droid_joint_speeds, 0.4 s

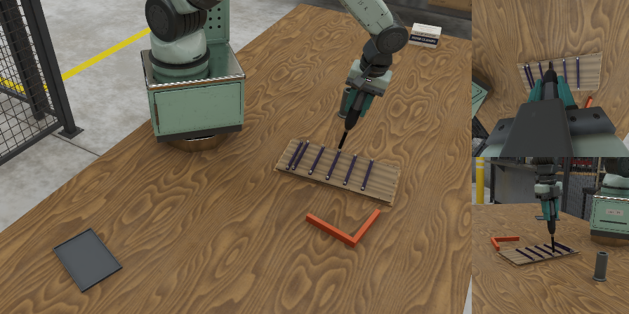R joints -35 48 36 98 -26 51 -61, 226 392 178, -15 -7 -99, 61 78 -14, 30. Camera 1068 -148 809, -74 19 -65, 24 97 1

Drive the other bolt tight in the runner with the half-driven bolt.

[0.00, 0.02, -0.01, 0.02, -0.02, -0.05, 0.01, 1.00]
